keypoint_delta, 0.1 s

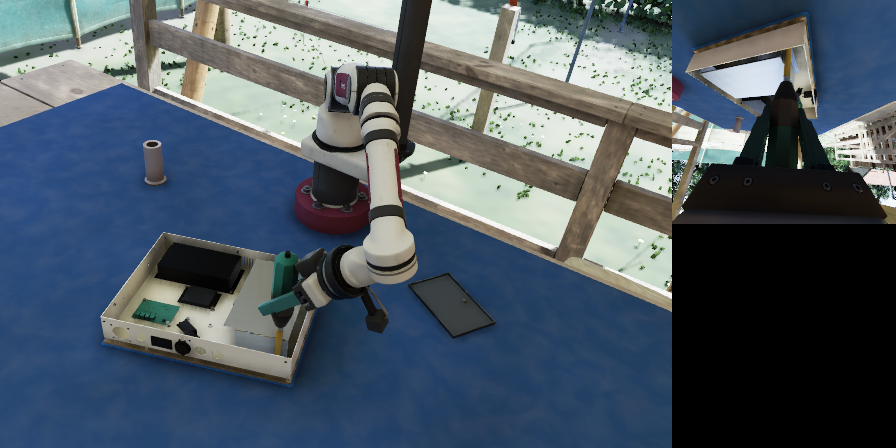R -29 625 663, -57 72 39, -55 2 -83, 34. Camera 768, 6 58 81, 100 -9 0

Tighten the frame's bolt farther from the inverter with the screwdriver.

R500500500481501472519499528
